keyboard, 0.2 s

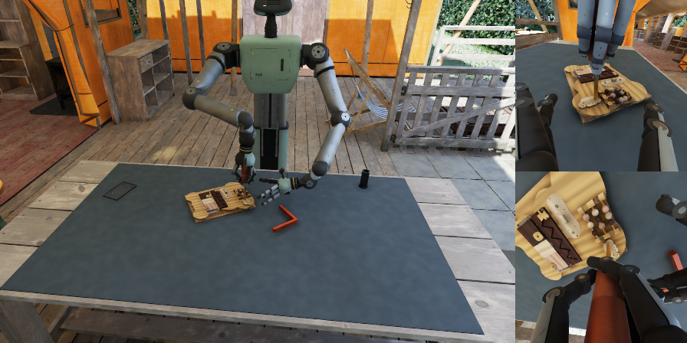R -73 844 1320, -11 99 -12, 99 11 1, 25, tips 0 -13 143, 23 -10 141, 0 30 148, -23 -4 143. L 15 894 1328, -98 21 7, 7 0 100, 126, tips 0 76 145, 23 -102 130, 0 -74 147, -23 -102 129. Base. Camera 987, 0 52 86, 100 0 0

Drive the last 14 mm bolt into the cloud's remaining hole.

R> x15
